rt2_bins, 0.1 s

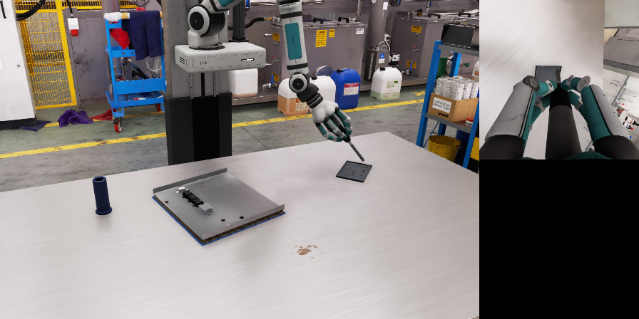R 516 368 113, 45 53 -72, 88 -13 45, 22, tips 0 -20 146, 19 -8 146, 13 14 145, -8 16 145, -18 -2 145. Base. Camera 1704 -528 650, -85 35 -40, 38 93 0

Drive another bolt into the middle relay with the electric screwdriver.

0 127 123 124 149 135 119 218 128 128 128 128 128 128 128 128 128 128 128 128 128 128 128 128 128 128
